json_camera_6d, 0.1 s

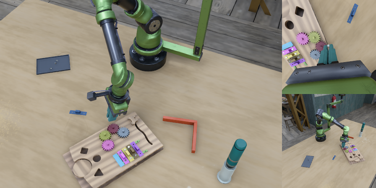R -107 81 1113, -23 59 77, -39 -78 49, 6. Camera 993, 0 -63 -78
{"arm": {"position": [-0.107, 0.081, 1.113], "rotation": [-0.891, 0.189, -0.412, -0.391, -0.781, 0.487], "gripper": 0.006}}

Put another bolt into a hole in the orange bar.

{"arm": {"position": [-0.088, 0.096, 1.101], "rotation": [-0.737, 0.407, -0.539, -0.653, -0.635, 0.413], "gripper": 0.000}}
